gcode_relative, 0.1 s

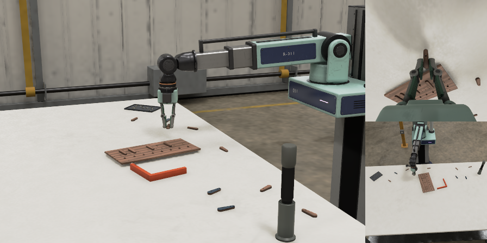R 671 -104 61, 0 0 -100, -92 38 0, 14. Base. Camera 1272 1816 601, -31 -91 -26, -95 33 -1

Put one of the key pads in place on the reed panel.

G91 G1 X-3.7 Y20.7 Z0.7 A-0.1 B0.0 C4.5 S0.0
